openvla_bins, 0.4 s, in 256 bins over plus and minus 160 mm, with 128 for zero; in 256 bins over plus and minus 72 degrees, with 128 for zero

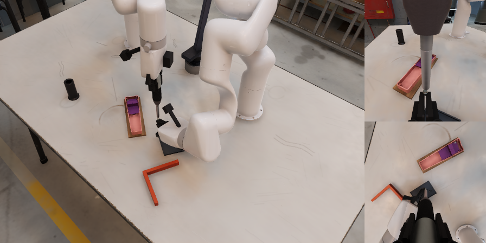R -86 -127 1062, -2 66 75, 29 -72 63, 30. L -71 12 1192, -58 -28 77, 78 -47 42, 2. Camera 1001, 1 -65 -76

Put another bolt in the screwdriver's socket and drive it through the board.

128 132 132 128 128 128 0 128 128 127 128 128 128 0
